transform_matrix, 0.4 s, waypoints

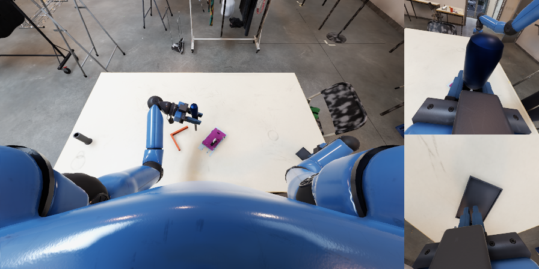R 329 -659 32, -1 1 -100, 93 -38 -1, 8. L 481 15 235, -16 -93 -34, -99 16 1, 35. Base. Head 0 63. Camera 93 0 821, 45 0 -89, 0 -100 0
right matrix: 0.376 0.927 -0.011 0.329 0.927 -0.376 0.010 -0.659 0.005 -0.014 -1.000 0.032; gripper: 0.008
left matrix: -0.047 -0.987 -0.156 0.481 -0.335 0.163 -0.928 0.015 0.941 0.008 -0.338 0.235; gripper: 0.035
base: 0.000 0.000 0.000
head: 0.000 1.104

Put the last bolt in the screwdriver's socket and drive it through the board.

right matrix: 0.125 0.992 -0.004 0.330 0.992 -0.125 0.000 -0.661 -0.001 -0.004 -1.000 0.021; gripper: 0.009
left matrix: -0.050 -0.986 -0.160 0.480 -0.335 0.168 -0.927 0.016 0.941 0.007 -0.338 0.236; gripper: 0.001
base: 0.001 0.001 0.000
head: 0.002 1.104
